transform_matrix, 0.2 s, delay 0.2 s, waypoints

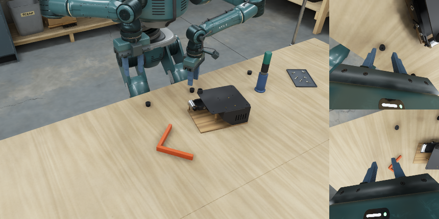R 427 -330 240, -1 0 -100, 1 100 0, 40. L 367 -30 68, 0 0 -100, 49 -87 0, 44. Base. Camera 1262 -699 794, -67 40 -63, 51 86 0
right matrix: -1.000 0.012 -0.006 0.427 0.012 1.000 -0.001 -0.330 0.006 -0.001 -1.000 0.240; gripper: 0.040
left matrix: 0.870 0.492 0.004 0.367 0.492 -0.870 0.004 -0.030 0.005 -0.001 -1.000 0.068; gripper: 0.044
base: 0.000 0.000 0.000

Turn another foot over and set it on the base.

left matrix: 0.866 0.501 0.008 0.362 0.501 -0.866 -0.006 -0.027 0.004 0.009 -1.000 0.054
base: 0.000 0.000 -0.001
